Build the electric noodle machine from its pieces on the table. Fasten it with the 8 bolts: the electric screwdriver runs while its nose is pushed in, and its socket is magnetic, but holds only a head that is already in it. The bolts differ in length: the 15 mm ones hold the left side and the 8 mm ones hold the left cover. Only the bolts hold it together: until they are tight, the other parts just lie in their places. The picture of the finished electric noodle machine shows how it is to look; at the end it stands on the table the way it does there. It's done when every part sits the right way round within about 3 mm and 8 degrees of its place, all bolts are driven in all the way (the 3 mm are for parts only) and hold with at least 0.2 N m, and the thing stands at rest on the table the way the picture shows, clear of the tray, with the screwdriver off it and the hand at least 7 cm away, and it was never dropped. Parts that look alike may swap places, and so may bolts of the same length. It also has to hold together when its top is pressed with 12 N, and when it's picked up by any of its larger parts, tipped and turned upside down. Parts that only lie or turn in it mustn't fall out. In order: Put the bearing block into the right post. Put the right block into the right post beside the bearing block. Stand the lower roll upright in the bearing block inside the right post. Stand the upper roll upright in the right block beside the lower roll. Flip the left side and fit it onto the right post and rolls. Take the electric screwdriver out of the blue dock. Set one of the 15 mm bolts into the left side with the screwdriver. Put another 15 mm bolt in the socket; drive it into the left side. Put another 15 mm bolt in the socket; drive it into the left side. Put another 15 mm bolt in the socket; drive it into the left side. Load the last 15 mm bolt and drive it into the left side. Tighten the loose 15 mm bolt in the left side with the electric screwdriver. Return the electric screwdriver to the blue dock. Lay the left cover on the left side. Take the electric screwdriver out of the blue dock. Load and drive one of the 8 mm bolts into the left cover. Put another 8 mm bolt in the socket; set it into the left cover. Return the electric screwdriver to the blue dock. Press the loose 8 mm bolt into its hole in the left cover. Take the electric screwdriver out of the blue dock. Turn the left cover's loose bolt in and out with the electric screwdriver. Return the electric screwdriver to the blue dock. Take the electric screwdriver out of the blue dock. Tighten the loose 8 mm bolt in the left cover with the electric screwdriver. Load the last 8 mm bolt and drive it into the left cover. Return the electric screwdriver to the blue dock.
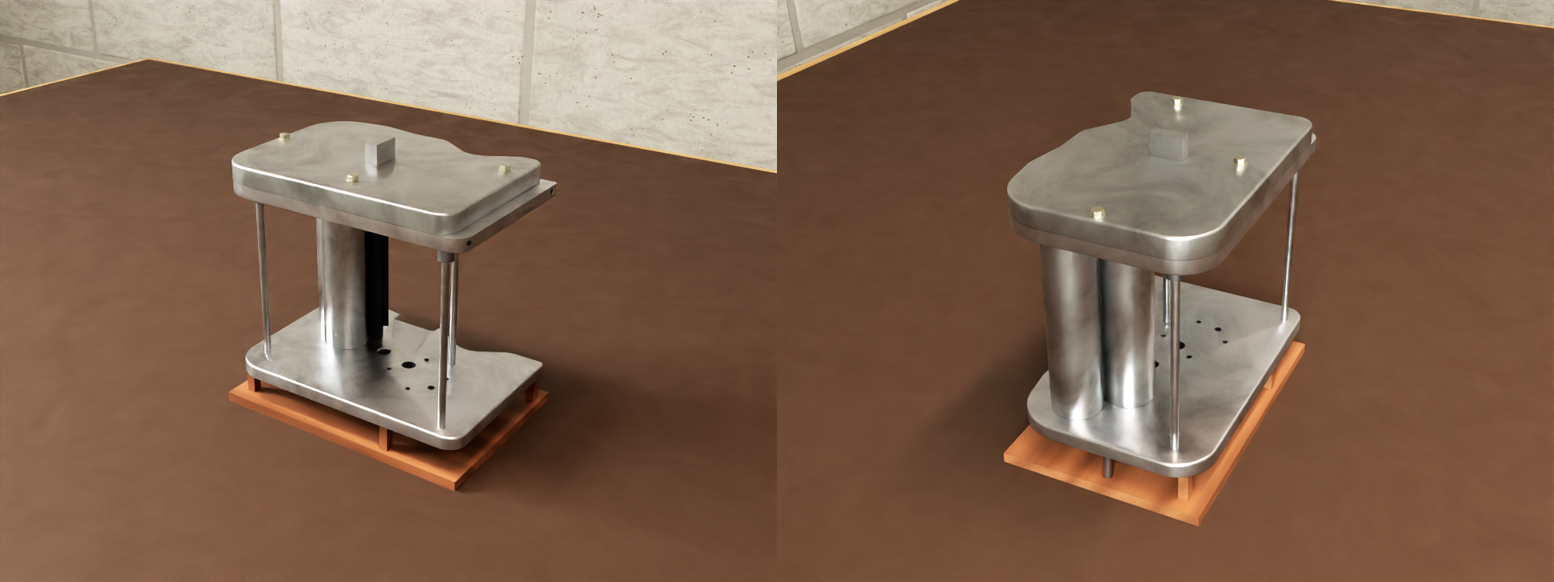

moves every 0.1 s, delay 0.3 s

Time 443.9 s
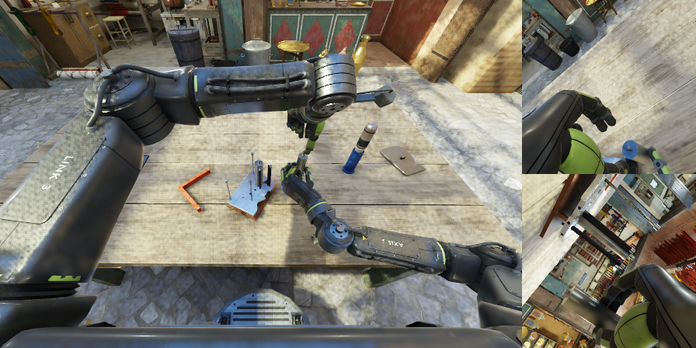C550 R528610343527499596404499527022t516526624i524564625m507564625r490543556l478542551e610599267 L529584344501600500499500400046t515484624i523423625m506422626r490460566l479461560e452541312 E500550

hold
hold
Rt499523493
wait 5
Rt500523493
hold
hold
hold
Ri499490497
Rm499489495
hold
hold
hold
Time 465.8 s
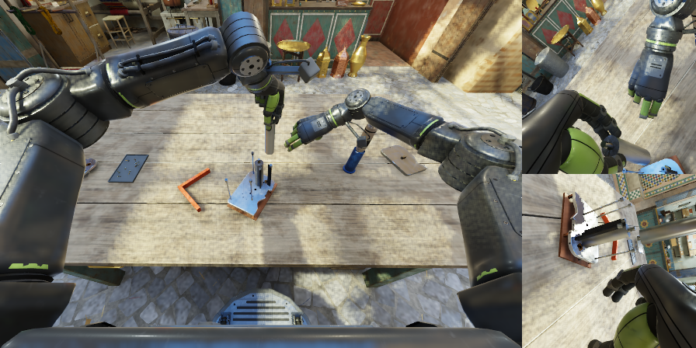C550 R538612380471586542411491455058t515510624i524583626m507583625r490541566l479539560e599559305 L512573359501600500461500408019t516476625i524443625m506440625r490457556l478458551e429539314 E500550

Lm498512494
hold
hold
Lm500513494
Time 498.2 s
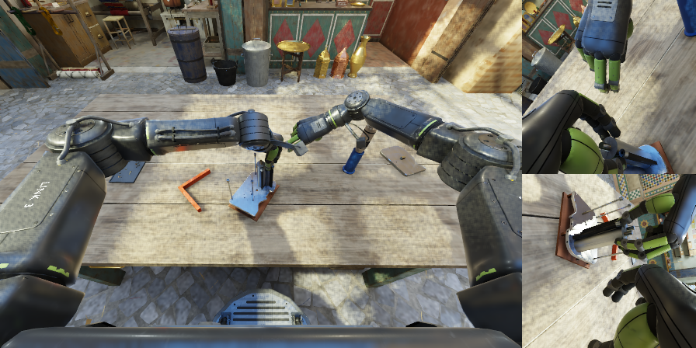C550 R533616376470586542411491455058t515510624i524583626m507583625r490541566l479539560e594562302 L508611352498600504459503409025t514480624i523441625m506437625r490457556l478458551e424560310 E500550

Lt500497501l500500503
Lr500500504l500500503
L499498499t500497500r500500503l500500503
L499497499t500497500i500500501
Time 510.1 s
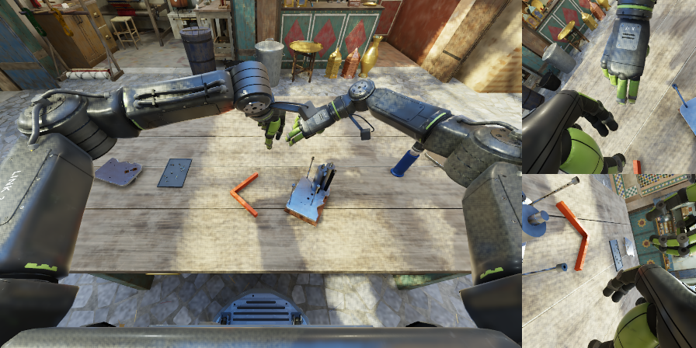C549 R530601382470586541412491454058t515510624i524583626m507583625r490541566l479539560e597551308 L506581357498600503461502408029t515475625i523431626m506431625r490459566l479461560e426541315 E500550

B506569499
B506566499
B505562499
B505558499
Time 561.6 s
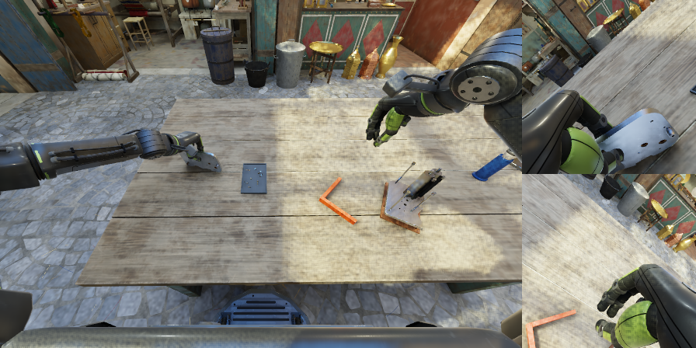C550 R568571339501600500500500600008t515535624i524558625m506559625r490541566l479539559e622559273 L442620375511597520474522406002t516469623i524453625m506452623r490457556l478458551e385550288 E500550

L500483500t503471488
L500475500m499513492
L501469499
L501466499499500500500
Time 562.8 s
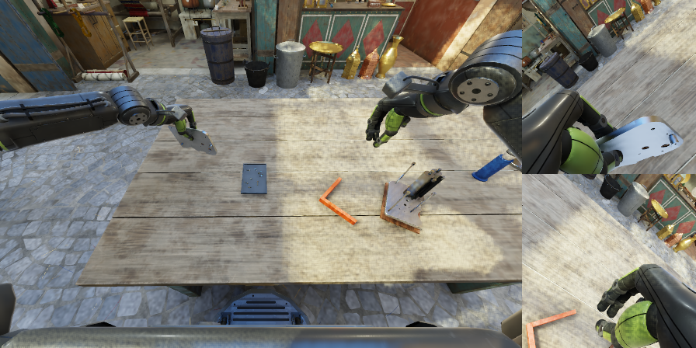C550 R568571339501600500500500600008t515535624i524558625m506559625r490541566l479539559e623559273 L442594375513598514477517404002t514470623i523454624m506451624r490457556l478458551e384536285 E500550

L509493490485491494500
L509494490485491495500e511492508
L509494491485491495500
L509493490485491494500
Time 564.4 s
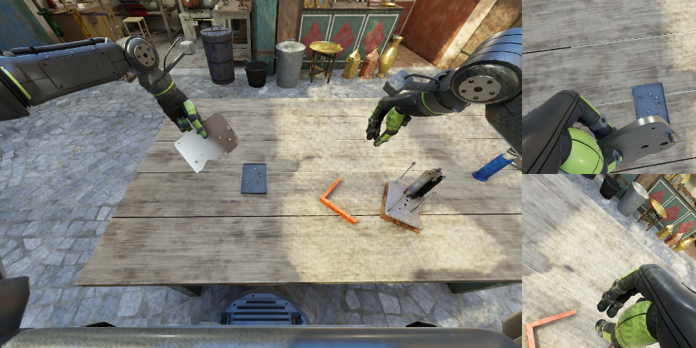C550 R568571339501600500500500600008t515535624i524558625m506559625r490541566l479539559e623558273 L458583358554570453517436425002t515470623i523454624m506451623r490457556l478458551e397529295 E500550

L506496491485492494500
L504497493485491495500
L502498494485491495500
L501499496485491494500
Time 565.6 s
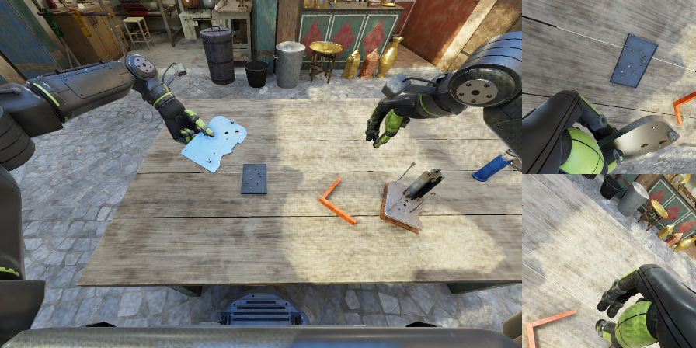C550 R572575339501600500499500600008t515535624i524558625m506559625r490541566l479539559e627562273 L468584351585518451514402487002t515470623i523454624m505452623r490457556l478458551e403542300 E500550

hold
hold
hold
L499498499
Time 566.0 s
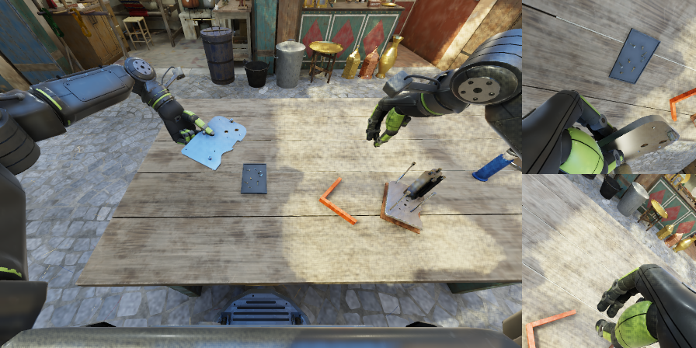C550 R572574339501600500499500600008t515535624i524558625m506559625r490541566l479539559e627561274 L468583351587514453511401493002t515470623i523454624m505452623r490457556l478458551e403544300 E500550

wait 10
Li494518490
hold
hold
hold
hold
hold
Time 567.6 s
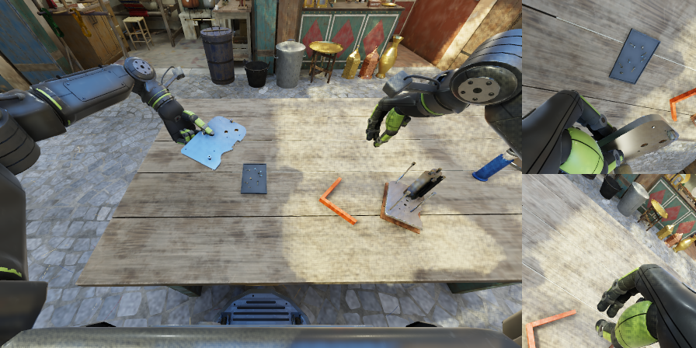C550 R572574339501600500499500600008t515535624i524558625m506559625r490541566l479539559e627561274 L468583351587514453512401492002t515470623i523454624m505452623r490457556l478458551e403544300 E500550

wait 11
Lm499513492
hold
hold
Lm498512493
hold
hold
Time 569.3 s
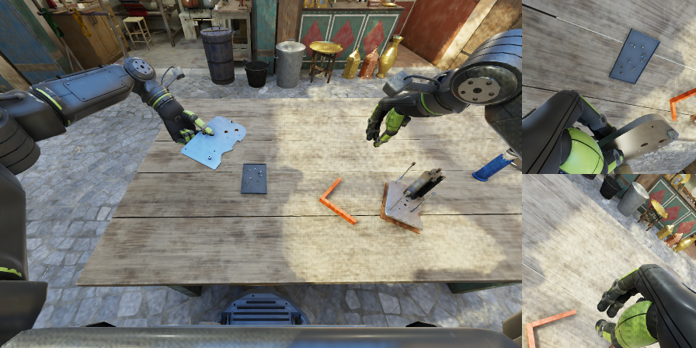C550 R572574339501600500499500600008t515535624i524558625m506559625r490541566l479539559e627561274 L468583351587514453512401492002t515470623i523454624m506452623r490457556l478458551e403544300 E500550

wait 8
Lm498512492
hold
hold
Lm499513492
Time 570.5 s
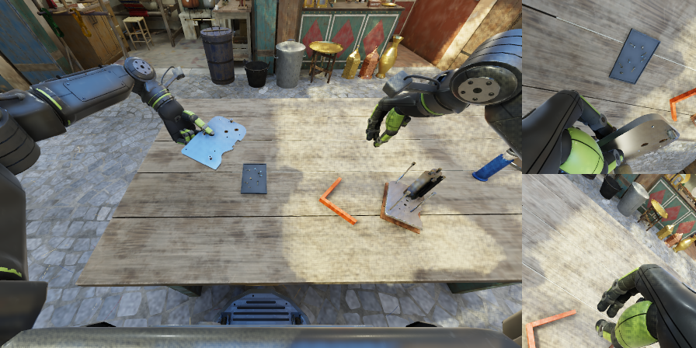C550 R572574339501600500499500600008t515535624i524558625m506559625r490541566l479539559e627561274 L468583351587514453512401492002t516469623i523454624m507452623r490457556l478458551e403544300 E500550

hold
hold
hold
hold
hold
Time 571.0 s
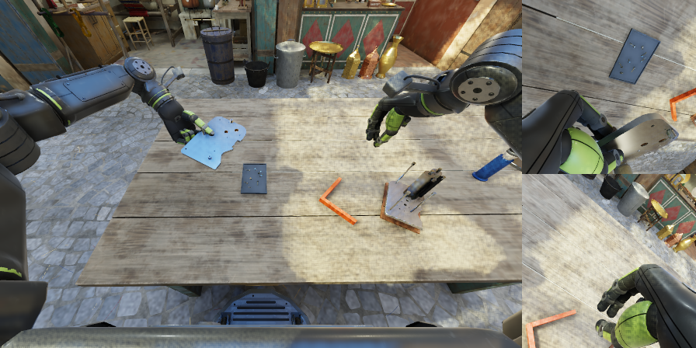C550 R572574339501600500499500600008t515535624i524558625m506559625r490541566l479539559e627561274 L468583351587514453512401492002t516470623i523453624m506452623r490457556l478458551e403544300 E500550

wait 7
B499496500
Lt505470488 B498488500
B497479500
B496471500
B494462500
B493454501
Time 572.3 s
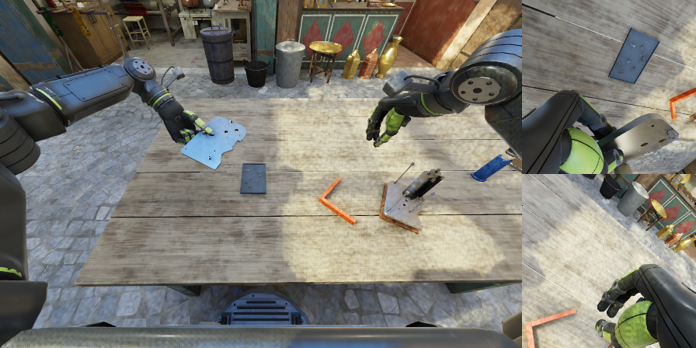C550 R573574339501600500499500600008t515535624i524558625m506559625r490541566l479539559e629561273 L468583351587513453511401493002t515470623i523453624m506452623r490457556l478458551e405544299 E500550

B492448501
B491444500
B491440500
B491437501
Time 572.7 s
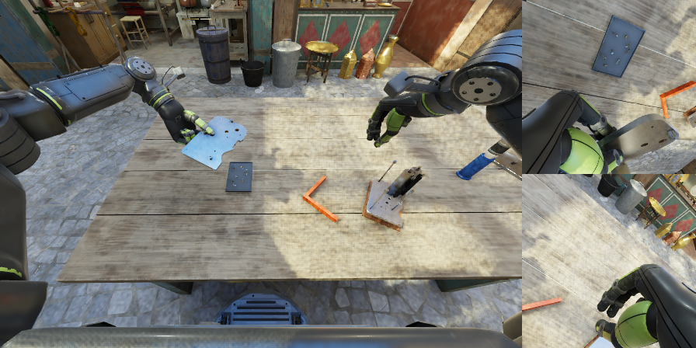C550 R571574336501600500501500600008t515535624i524558625m506559625r490541566l479539559e626561269 L467583349587514452511401492002t515470623i523454624m506452623r490457556l478458551e402544298 E500550

B490436501
B490435500
Li495518491 B490436500
B491439500
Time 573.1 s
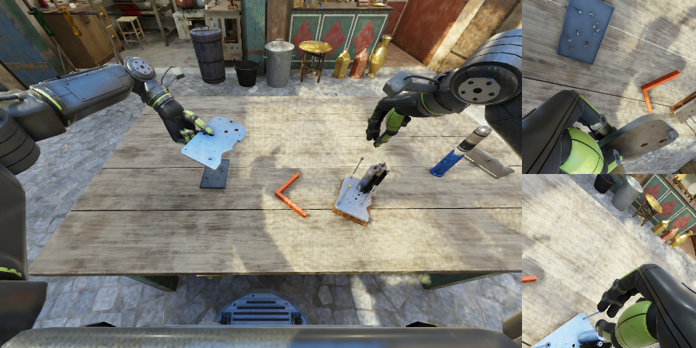C550 R573575339501600500500500600008t515535624i524558625m506559625r490541566l479539559e629562274 L469584351587514453511401492002t515470623i523454624m506452623r490457556l478458551e405545300 E500550

B491443500
Lt506470487 B492448500
B493455501
B494462501
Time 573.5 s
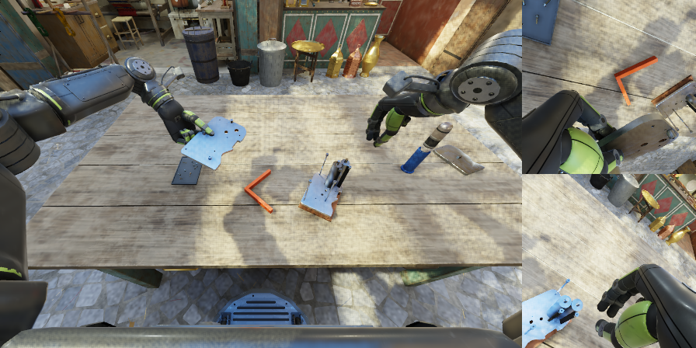C550 R572571338501600500500500600008t515535624i524558625m506559625r490541566l479539559e626558272 L468580351587514452512401492002t515470623i522454624m506452623r490457556l478458551e402541300 E500550

B495469500
B497478500
B498487500
hold
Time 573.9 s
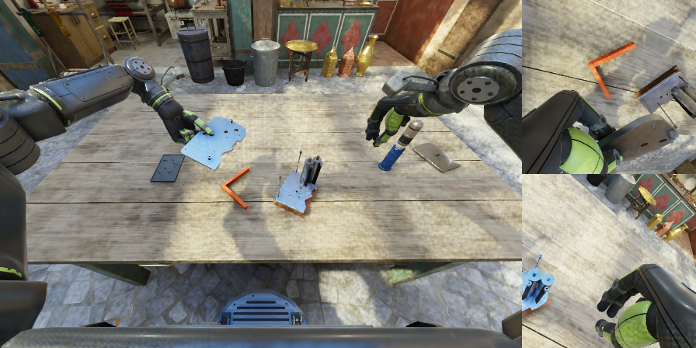C550 R578572338501600500500500600008t515535624i524558625m506559625r490541566l479539559e632559273 L474581351587514452512401492002t515470623i522454624m506452623r490457556l478458551e408542300 E500550

hold
hold
Li495517491
hold
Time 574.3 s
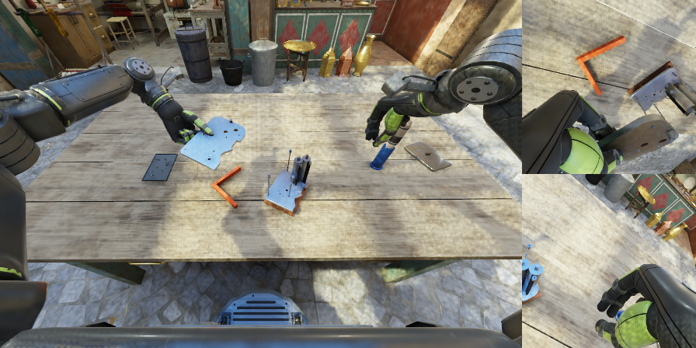C550 R568573339501600500501500600008t515535624i524558625m506559625r490541566l479539559e621560273 L464582352587514452512401492002t515470623i522454624m506452623r490457556l478458551e398543301 E500550

hold
hold
hold
hold
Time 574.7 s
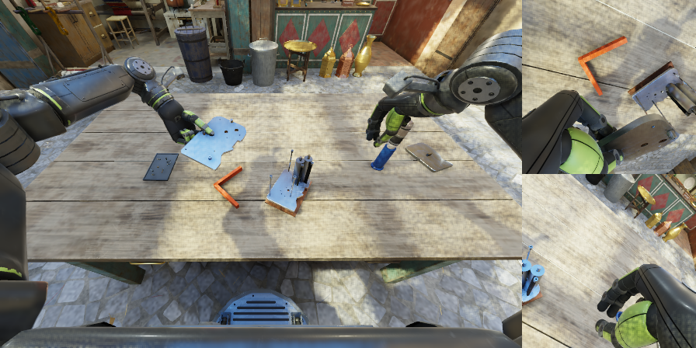C550 R570572338501600500500500600008t515535624i524558625m506559625r490541566l479539559e624559272 L466581351587514452511401492002t515469623i523454624m506452623r490457556l478458551e401542300 E500550

hold
hold
hold
hold
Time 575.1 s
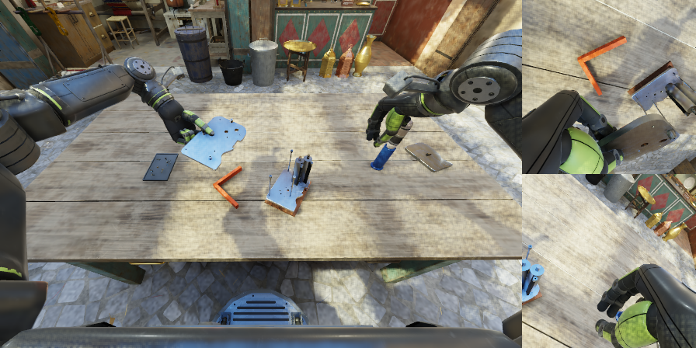C550 R569573339501600500501500600008t515535624i524558625m506559625r490541566l479539559e623560272 L465582352587514452511401492002t515469623i523454624m506452623r490457556l478458551e399543301 E500550

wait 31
Lt506470487
hold
hold
hold
Lm499513491
hold
hold
hold
hold
hold
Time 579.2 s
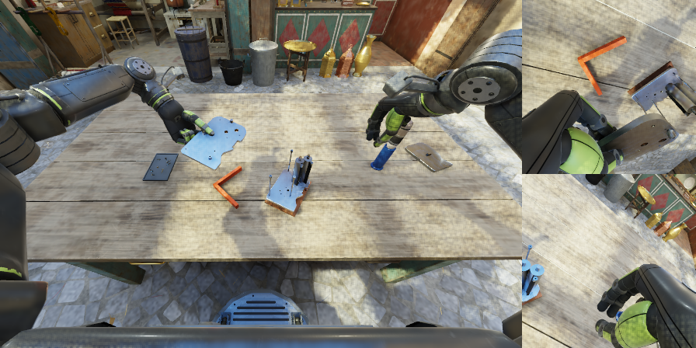C550 R569573338501600500501500600008t515535624i524558625m506559625r490541566l479539559e623560272 L465582352587514452511401492002t516469623i523453624m505452623r490457556l478458551e399543301 E500550

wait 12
Li494518490
hold
B504501500
B514502500
B526504499
B533506499
B531506499
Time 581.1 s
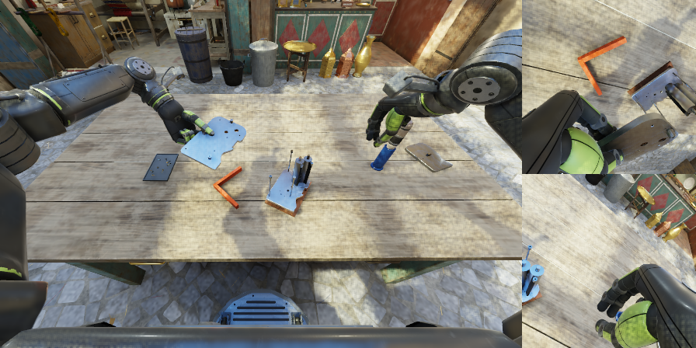C550 R569573339501600500501500600008t515535624i524558625m506559625r490541566l479539559e623560273 L465582352587514452512401492002t516469623i523453624m505452623r490457556l478458551e399543302 E500550

Lt505470487 B520504500
hold
hold
hold
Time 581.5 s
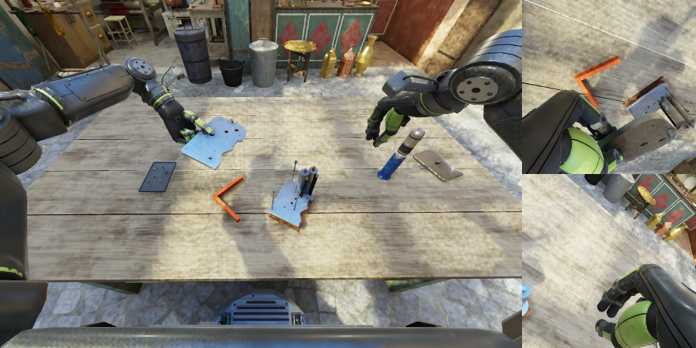C550 R569574338501600499499501600008t515535624i524558625m506559625r490541566l479539559e625560270 L465583350587513453512401493002t516469623i523453624m505452623r490457556l478458551e401543295 E500550

Lm499513492
hold
hold
Lm498512492
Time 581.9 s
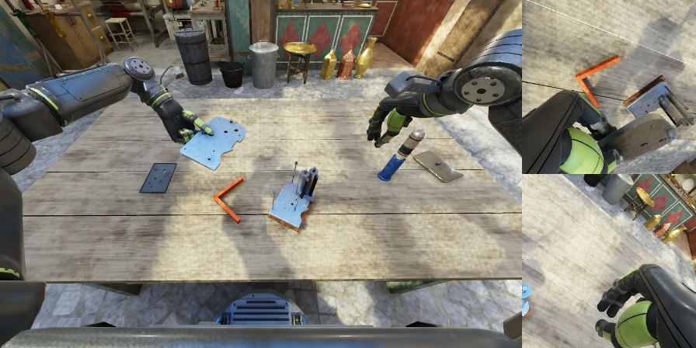C550 R570572335501600501499499600008t515535624i524558625m506559625r490541566l479539559e625560271 L465581347587514453512401492002t515469623i523453624m505452623r490457556l478458551e400543296 E500550

hold
hold
hold
hold
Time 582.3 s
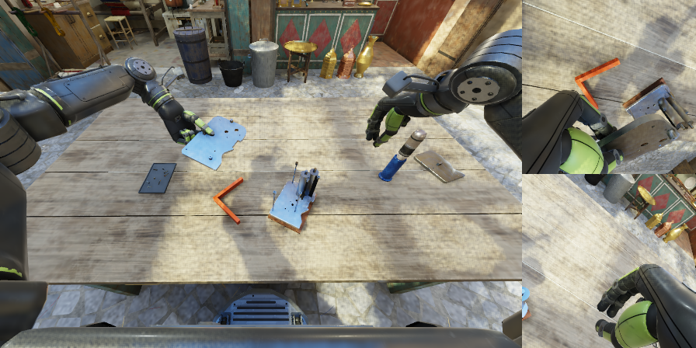C550 R570573336501600500499500600008t515535624i524558625m506559625r490541566l479539559e625560270 L465582347587514453512401493002t515469623i523454624m507452623r490457556l478458551e401543295 E500550

hold
hold
hold
hold
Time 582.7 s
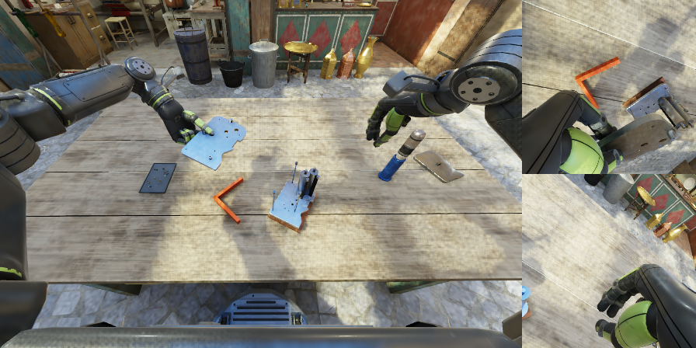C550 R570573336501600500499500600008t515535624i524558625m506559625r490541566l479539559e625560271 L465582348587514453512401492002t515469623i523454624m507452623r490457556l478458551e401543296 E500550

Lt506470487
hold
hold
hold
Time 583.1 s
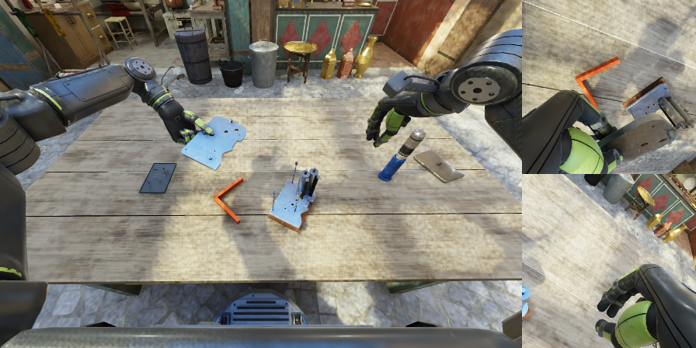C550 R570573336501600500499500600008t515535624i524558625m506559625r490541566l479539559e625560271 L465582348587514453512401492002t515469623i523454624m507452623r490457556l478458551e401543296 E500550

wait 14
L500499499i494517491
R499502499500498501500 L504501499
R498506498500496502500 L510504498499500499500
R498512498499494504500 L519508498497501498500i493518490m498513492e510514508
R496517498499491506500 L527512498496501498500
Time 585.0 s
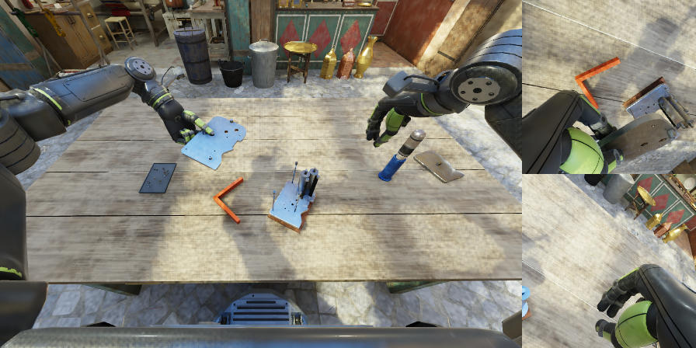C550 R570573336501600500499500600008t515535624i524558625m506559625r490541566l479539559e625560271 L465582348587514453512401493002t516469623i523453624m507452623r490457556l478458551e401543296 E500550

R494522498499487508500 L536517498495501498500
R493526496498485509500 L542520497495502497500e526524514
R493527495498485510500e506507483 L543521496495502497500
R493526495497485510500 L542521496494501497500e530527512
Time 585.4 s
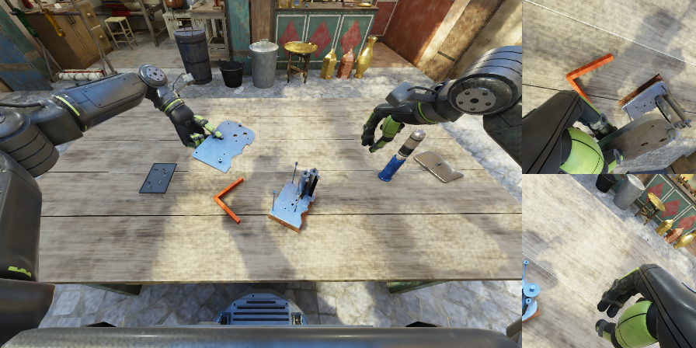C550 R568578336495600499490501599008t515535624i524558625m506559625r490541566l479539559e627562267 L473586348587510452510401496002t516469623i524453624m506452623r490457556l478458551e405548299 E500550

R493521496498487509500 L537517498495501497500
R493521497498488507500 L531521498495501498500
R494514497498491505500 L523513499497500498500
R495508497499495503500 L515506497
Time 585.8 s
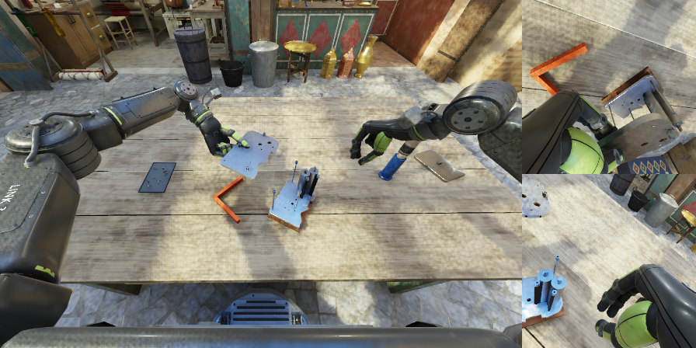C550 R566588334483598493469501595008t515535624i524558625m506559625r490541566l479539559e629563258 L492593348585503448505400503002t516469623i524454624m506452623r490457556l478458551e417556306 E500550

R497503497500498502500 L506502497500500499500
R498500498
R499499499500500500500
hold
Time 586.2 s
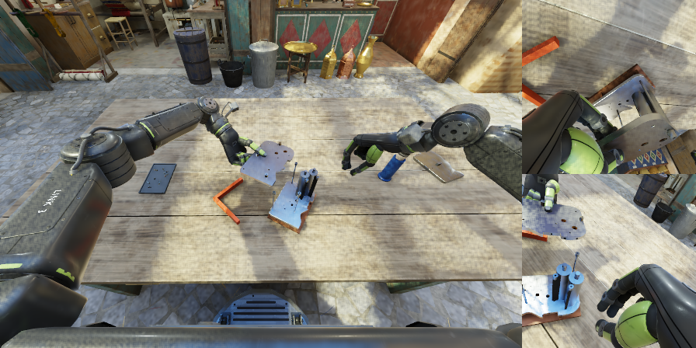C550 R562597333476596487455501589008t515535624i524558625m506559625r490541566l479539559e629567258 L502602346586498448503400509002t516469623i524453624m506452623r490457556l478458551e425564307 E500550

hold
hold
R499498499
hold
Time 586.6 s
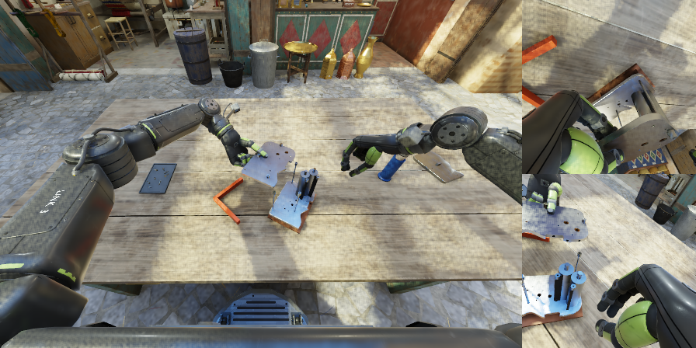C550 R562597333476596487455501589008t515535624i524558625m506559625r490541566l479539559e629567258 L502602346586498448503400509002t516469623i524453624m506452623r490457556l478458551e425564307 E500550

L499498499
hold
hold
hold
hold
hold
hold
hold
hold
hold
hold
hold
hold
hold
hold
hold
hold
hold
hold
hold
hold
hold
hold
hold
hold
hold
hold
Li493518490
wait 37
Li493519490
L502498497
L505498496
L509498493t506469487
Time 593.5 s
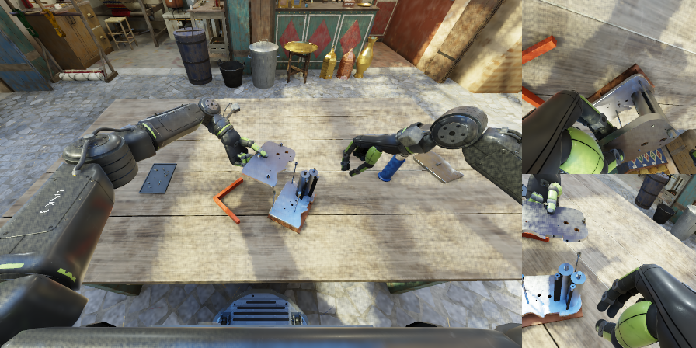C550 R562597333476596487455501589008t515535624i524558625m506559625r490541566l479539559e629567258 L502602346586498448503400509002t516469623i524453624m506452623r490457556l478458551e425564307 E500550

L514497491500501499500
L517497489
L520498487501500498500
L520498486
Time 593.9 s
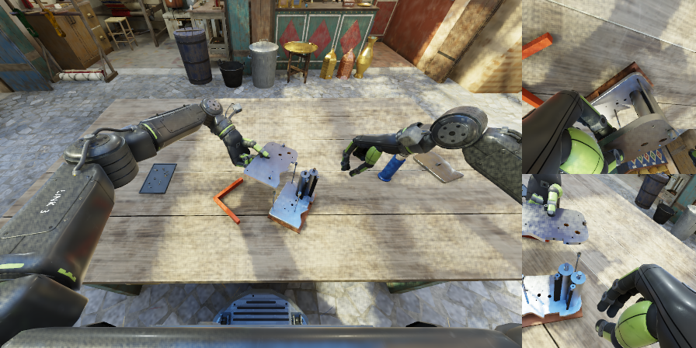C550 R562597333476596487455501589008t515535624i524558625m506559625r490541566l479539559e629567258 L505602345585498448503400509002t516469623i523454624m506452623r490457556l478458551e425564307 E500550

L520499486501500498500
L519499486
L518500487501501499500i494518490
L514501489501500498500
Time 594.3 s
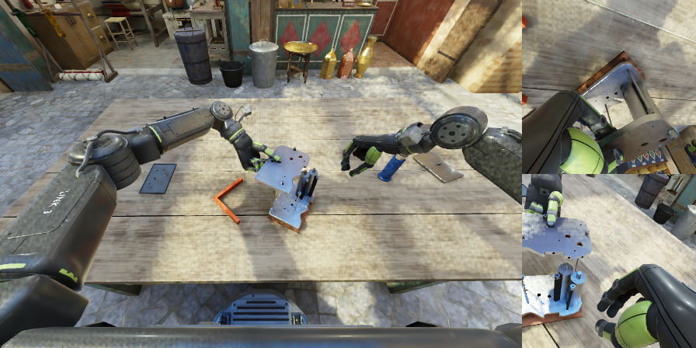C550 R562597333476596487455501589008t515535624i524558625m506559625r490541566l479539559e629567258 L513602340585497448501400508002t516469623i523454624m506452623r490457556l478458551e426565307 E500550

L511502491
L506504495500500498500e504502501
L503504498
L500503500501500499500
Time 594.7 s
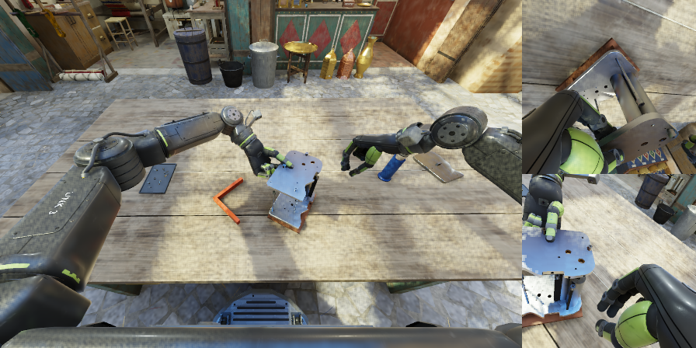C550 R562597333476596487455501589008t515535624i524558625m506559625r490541566l479539559e629567258 L521602335585496447499400506002t516469623i523453625m506452623r490457556l478458551e428567307 E500550

L499501499501500499500
hold
Lt505470487
hold
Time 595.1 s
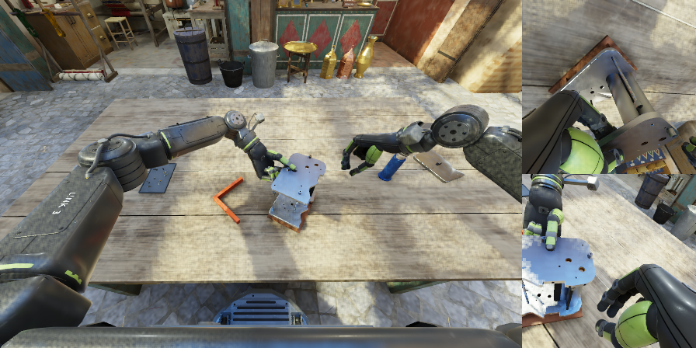C550 R562597333476596487455501589008t515535624i524558625m506559625r490541566l479539559e629567258 L523604335585494447497400506002t516469623i523453625m506452623r490457556l478458551e429567307 E500550

hold
hold
hold
hold
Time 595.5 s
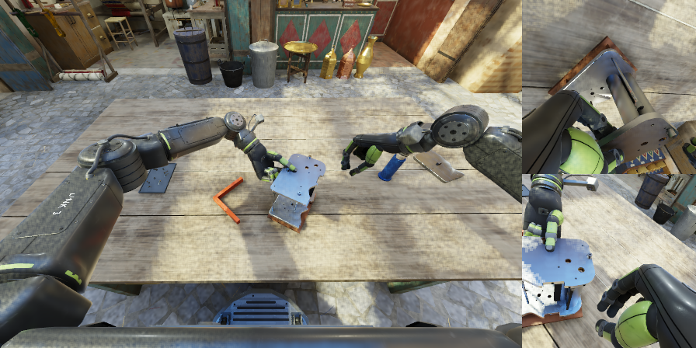C550 R562597333476596487455501589008t515535624i524558625m506559625r490541566l479539559e629567258 L523604335585494447497400505002t516469623i523453625m506452623r490457556l478458551e429568307 E500550

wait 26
Lt505470487
hold
hold
hold
hold
hold
hold
hold
hold
hold
hold
hold
hold
hold
Li494518491
hold
Lt504470487
hold
hold
hold
hold
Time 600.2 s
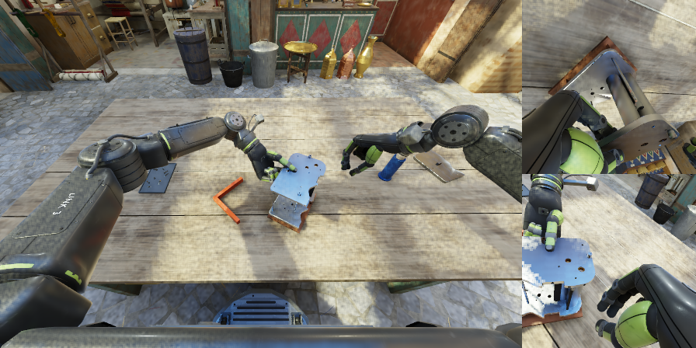C550 R562597333476596487455501589008t515535624i524558625m506559625r490541566l479539559e629567258 L523604335585494447497400505002t516469623i524454624m506452623r490457556l478458551e429568307 E500550

Lt505469487
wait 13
Lt506469487
hold
hold
hold
hold
